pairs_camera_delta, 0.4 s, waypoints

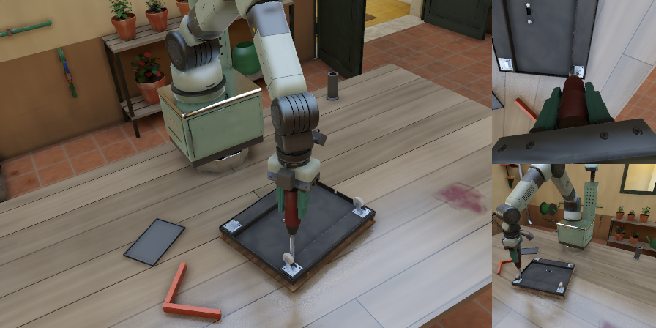R 100 93 1003, 4 84 55, 86 25 -45, 35. Camera 869, -9 -81 -58

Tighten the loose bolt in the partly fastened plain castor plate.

position x=+0 y=+1 z=+1 rotation rx=+0.3 ry=+0.3 rz=-0.1 grip=-35
